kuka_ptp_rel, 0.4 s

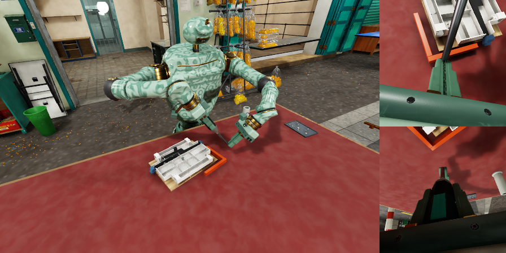R joints 113 52 -89 102 133 -75 -11, 562 -148 209, 15 56 -82, -98 19 -5, 33. L joints 91 14 -80 65 134 -80 140, 587 -52 86, -17 -66 -73, -97 25 0, 2. Torso joints 199. Base. Camera 1079 -452 598, -77 32 -55, 41 91 -5

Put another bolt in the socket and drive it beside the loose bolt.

R: GRIP(0.0)
L: PTP_REL {A1 -0.12, A2 0.00, A3 0.06, A4 -0.14, A5 0.09, A6 -0.07, A7 -0.16}
L: GRIP(16.7)
